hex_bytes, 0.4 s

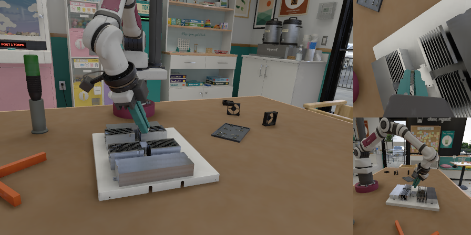R -70 211 578, 27 85 45, -11 49 -86, 6. Camera 298, 2 30 95, 100 -5 0

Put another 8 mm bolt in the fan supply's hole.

6039307CD50175F357FFF
